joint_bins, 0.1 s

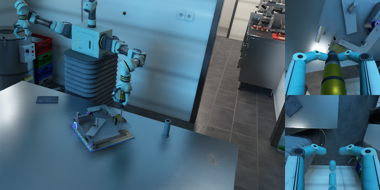R joints 120 70 -88 116 -125 147 -78, 355 -370 348, 0 0 -100, -34 -94 0, 36, tips 0 -26 133, 23 13 133, -22 13 133. L joints 96 67 -87 57 -132 121 -113, 483 609 214, 2 -3 -100, 47 -88 4, 28, tips 0 21 132, 19 -10 132, -21 -11 133. Torso joints 327. Base. Camera 1734 1353 1025, -80 -39 -46, -49 86 11

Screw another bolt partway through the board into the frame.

128 128 128 128 128 128 128 65 128 128 128 128 128 128 128 128 128 128 128 128 128 128 128 128 23 128 128 128 128 128 128 128 128 128 128 128 128 128
